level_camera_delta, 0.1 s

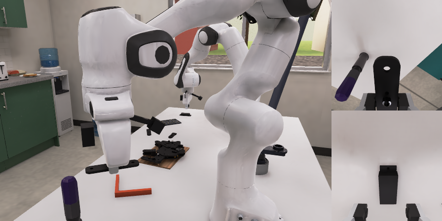R 155 475 1842, 0 100 0, -25 0 -97, 46. L -109 233 467, 0 100 -1, 33 -1 -95, 25. Camera 545, 0 26 96, 100 1 0

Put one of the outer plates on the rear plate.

R500500500 L471501550501510500495
